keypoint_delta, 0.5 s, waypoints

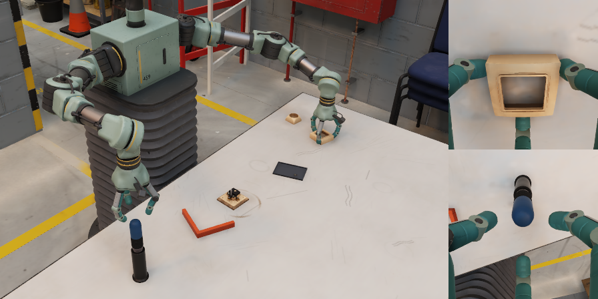R -226 948 1113, 0 100 0, -100 0 6, 61, tips 0 -39 147, 33 19 146, -33 19 147. L 417 1186 1867, 0 100 0, -44 0 -90, 73, tips 0 46 146, 39 -23 146, -36 -22 146. Base. Camera 1204, 1 56 83, 100 -2 0

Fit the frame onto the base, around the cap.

R500500500504500500495500500t500500500i500499499m500500500 L500487500506499514493499487t500487498i486513497m511507498 B500500500
